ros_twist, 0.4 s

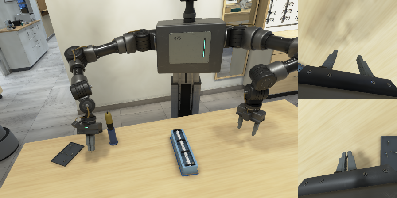R 539 -475 89, 46 7 -88, -3 -100 -9, 6. L 400 270 115, 0 0 -100, 73 69 0, 60. Base. Camera 1174 -75 744, -85 -13 -51, -12 99 -7

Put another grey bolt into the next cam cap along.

right_twist: {linear: {x: -0.001, y: 0.202, z: 0.027}, angular: {x: 0.07, y: 0.47, z: -0.07}}
right_gripper: {position: 0.000}
left_twist: {linear: {x: 0.000, y: 0.000, z: 0.000}, angular: {x: 0.00, y: 0.00, z: 0.00}}
left_gripper: {position: 0.060}
cmd_vel: {linear: {x: 0.000, y: 0.000}, angular: {z: 0.000}}
